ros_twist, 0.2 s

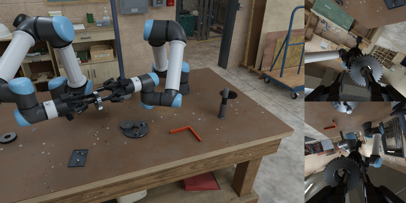R 502 -243 310, -25 97 0, -93 -24 26, 27. L 490 -179 316, 25 -97 0, 84 22 -50, 44. Camera 1419 -227 825, -81 25 -52, 30 95 -1

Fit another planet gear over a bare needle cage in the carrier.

right_twist: {linear: {x: 0.000, y: 0.000, z: 0.000}, angular: {x: 0.00, y: 0.00, z: 0.00}}
right_gripper: {position: 0.000}
left_twist: {linear: {x: 0.007, y: -0.025, z: -0.002}, angular: {x: 0.00, y: 0.00, z: 0.00}}
left_gripper: {position: 0.044}
